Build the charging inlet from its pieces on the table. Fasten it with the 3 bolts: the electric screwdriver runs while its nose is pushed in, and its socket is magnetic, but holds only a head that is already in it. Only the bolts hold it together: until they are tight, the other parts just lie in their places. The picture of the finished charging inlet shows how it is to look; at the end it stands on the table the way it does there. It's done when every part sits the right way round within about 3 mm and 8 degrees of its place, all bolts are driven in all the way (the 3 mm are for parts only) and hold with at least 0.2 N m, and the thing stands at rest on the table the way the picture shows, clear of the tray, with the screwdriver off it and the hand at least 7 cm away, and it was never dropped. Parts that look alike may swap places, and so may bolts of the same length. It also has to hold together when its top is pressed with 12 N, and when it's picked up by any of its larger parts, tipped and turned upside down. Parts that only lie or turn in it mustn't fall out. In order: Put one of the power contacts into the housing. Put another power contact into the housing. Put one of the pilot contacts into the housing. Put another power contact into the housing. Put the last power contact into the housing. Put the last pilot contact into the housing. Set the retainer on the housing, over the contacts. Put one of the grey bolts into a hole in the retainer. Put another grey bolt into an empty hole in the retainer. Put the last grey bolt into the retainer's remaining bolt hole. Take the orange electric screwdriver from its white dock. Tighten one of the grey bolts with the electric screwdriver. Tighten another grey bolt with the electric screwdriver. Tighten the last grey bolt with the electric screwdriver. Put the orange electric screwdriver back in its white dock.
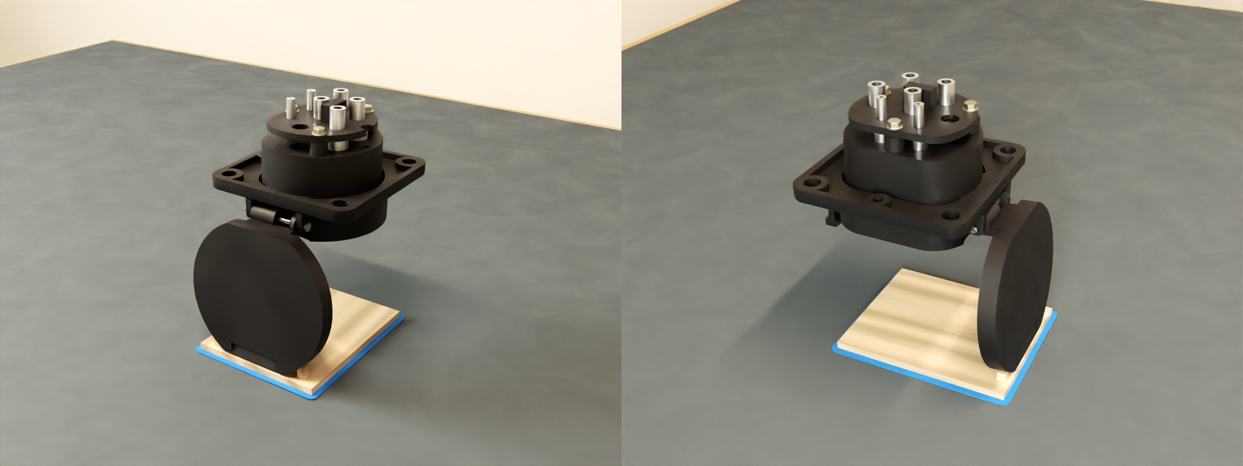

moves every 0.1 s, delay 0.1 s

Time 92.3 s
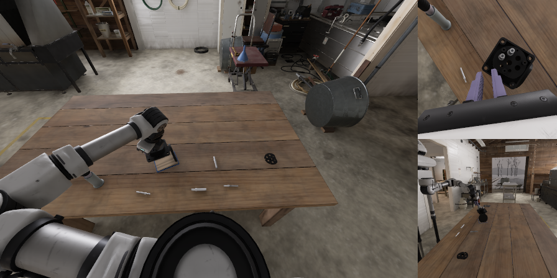C548 R436628349463592510523499597018e412564266

R505510489499473489500
R505510489500474489503
R505510490501474489500
R505510490502473490500
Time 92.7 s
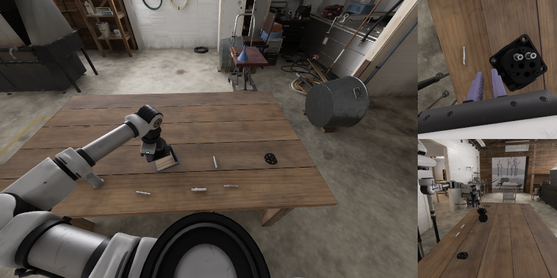C548 R438632344476597497485499599018e412570264

R505510490503473490500e498521486
R505510491504473490497
R505510492506473491500
R505510493507473492500
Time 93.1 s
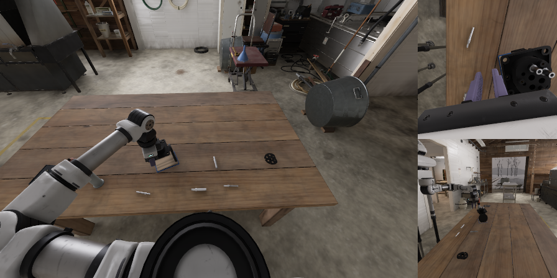C548 R440636341492600496448499585020e411579258

R505509493507474492500
R504508493507474492500
R503509493508473493500e504523472
R504509494509473494500
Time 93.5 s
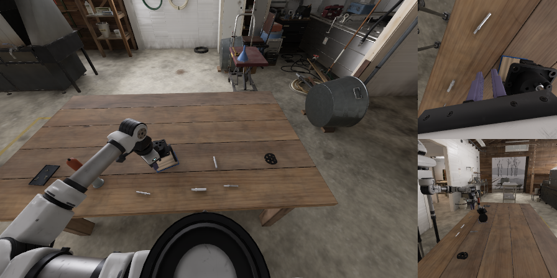C548 R442640338503600506419499559017e412587247

R503509494510473495504
R502509494510474496500
R501508495510474497500
R501508494511473499500
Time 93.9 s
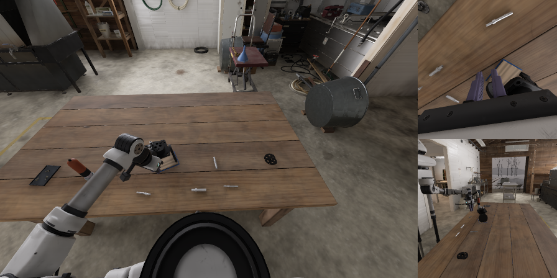C548 R443645335505598521403499524021e415597235

R500508493511473500500e513526474
R500508493511473500500
R500508494510473501500
R500508494510473502503
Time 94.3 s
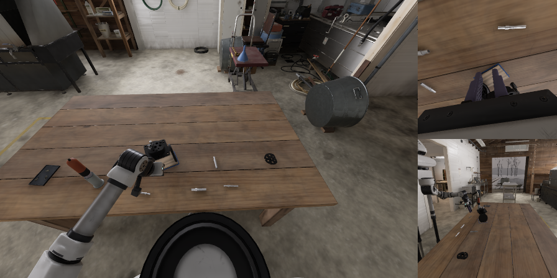C548 R443647333494593536401499485021e421606225

R499509493510473504500
R498509491510473505500
R498508491509473505500e519527494
R498507491509473506496
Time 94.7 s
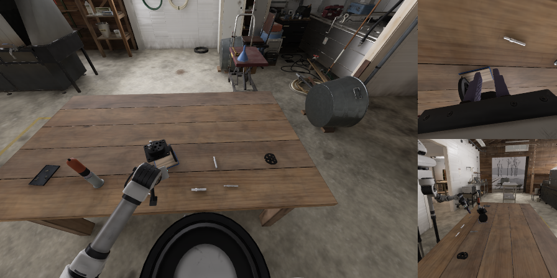C548 R443651329473586543414499449024e428617221

R498507491508473507500e506514509
R499508489506474508500e476476524
R498506490505476508500e455441543
R497505491505478508500e459438555
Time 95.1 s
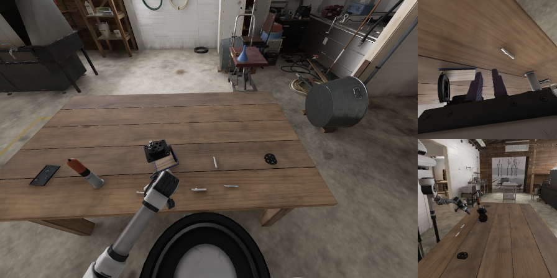C548 R442654325450578537439498421020e421610230

R497506490505476508500e476462558
R498507489505474509500e492488554
R497510490504476508500e500501545
R496514491503480507500e500496541
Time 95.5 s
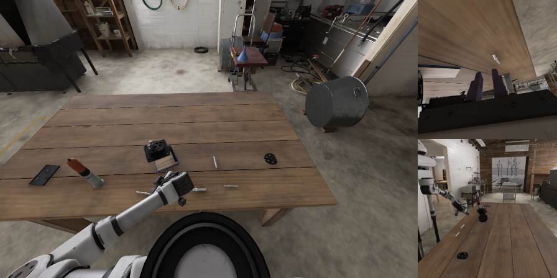C548 R441657321431569522470499405020e415601251

R493517494501487504500e498487533
R492516498e497483522
R495511500
R498505500500500500500
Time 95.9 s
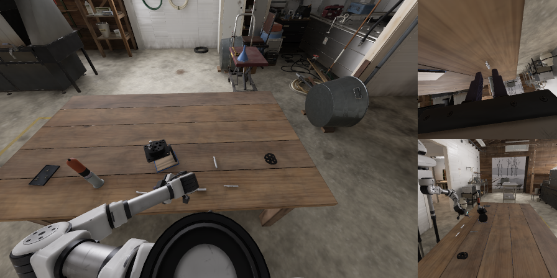C548 R438663319424564512484500401020e414595261

hold
R501500500
hold
hold
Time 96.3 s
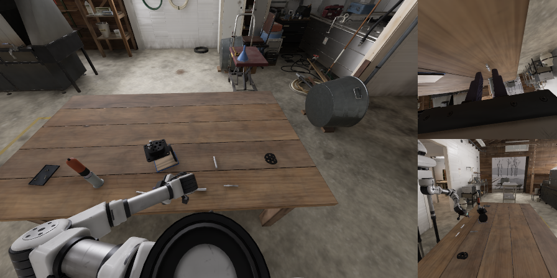C548 R438663319424564512484500401020e414595261

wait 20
R499500500
R494503501e498489503
R488506502e497479507
R485508503500501500500e497475510
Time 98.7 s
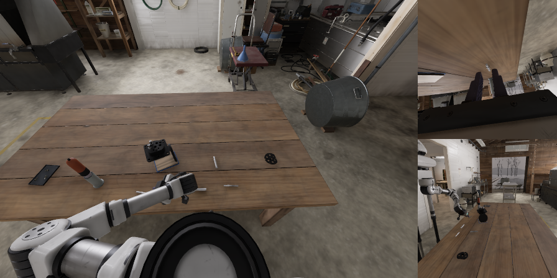C548 R436664319424564512484500401020e414592262

R485509503e497477510
R489508502
R492507501
R495507500
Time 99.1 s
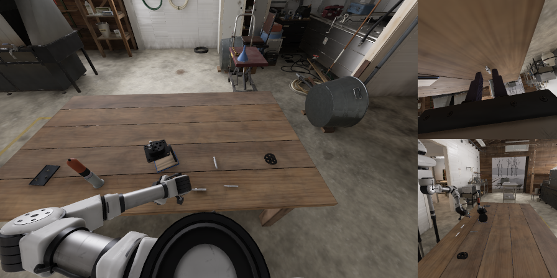C548 R431668321425564513484500401020e413586265

R496507501
R498505501
hold
hold
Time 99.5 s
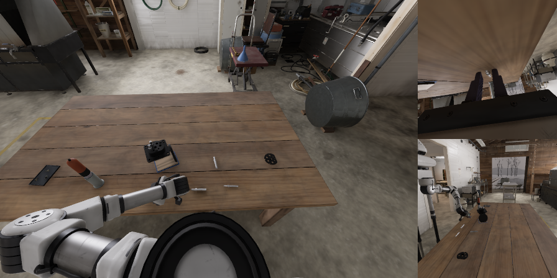C548 R429670321425564513484500401020e413587264

R500500500500500500480
hold
hold
hold
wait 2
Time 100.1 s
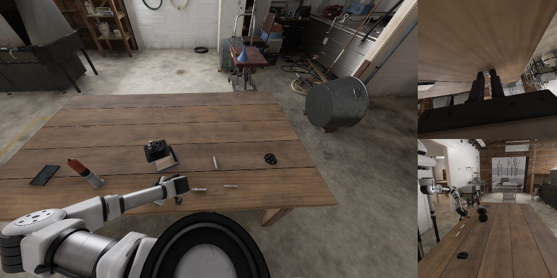C548 R429670321425564513484500401005e413587264

hold
hold
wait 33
R500496500
R500486501
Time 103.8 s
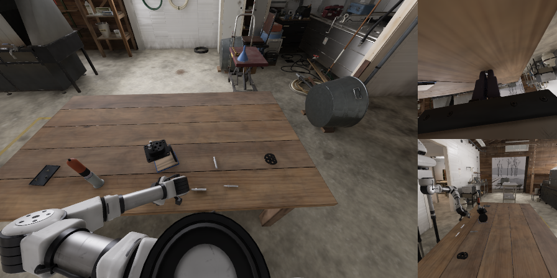C548 R429670321425565513484500401004e413587264

R501476503499499498500
R501467507498496493500e496477494
R502463512498492487500e497465497
R502462517497488481500e498466496
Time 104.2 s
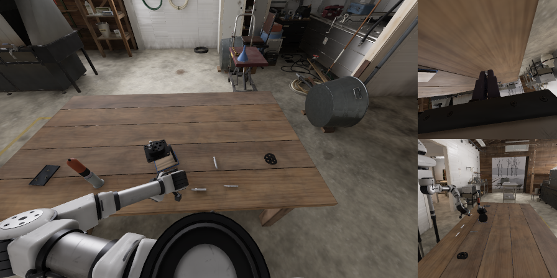C548 R430659323429570509487500401004e412577263

R504462521497487477500
R505465523497487476500
R504465523497487476500
R504468524497486476500
